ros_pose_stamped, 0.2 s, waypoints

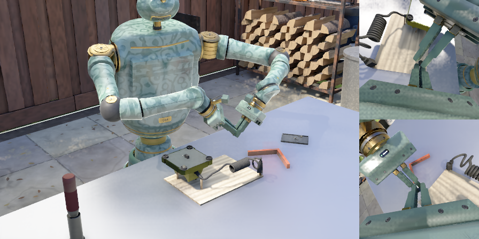R 488 138 912, 14 71 -69, 89 -39 -23, 10. L 482 159 887, 1 -64 -77, -98 -16 13, 4. Base. Camera 1804 -674 1623, -84 38 -40, 42 91 -2
right_pose: {position: {x: 0.4883, y: 0.1383, z: 0.9120}, orientation: {x: -0.792, y: -0.465, z: -0.262, w: 0.296}}
right_gripper: {position: 0.0096}
left_pose: {position: {x: 0.4822, y: 0.1588, z: 0.8873}, orientation: {x: 0.731, y: -0.591, z: 0.217, w: 0.264}}
left_gripper: {position: 0.0036}
base: {forward: 0.0000, left: 0.0000, turn_left: 0.000}

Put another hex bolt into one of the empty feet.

right_pose: {position: {x: 0.4877, y: 0.1393, z: 0.9094}, orientation: {x: -0.792, y: -0.465, z: -0.262, w: 0.296}}
right_gripper: {position: 0.0098}
left_pose: {position: {x: 0.4823, y: 0.1588, z: 0.8873}, orientation: {x: 0.731, y: -0.591, z: 0.217, w: 0.264}}
left_gripper: {position: 0.0000}
base: {forward: 0.0001, left: 0.0000, turn_left: 0.000}
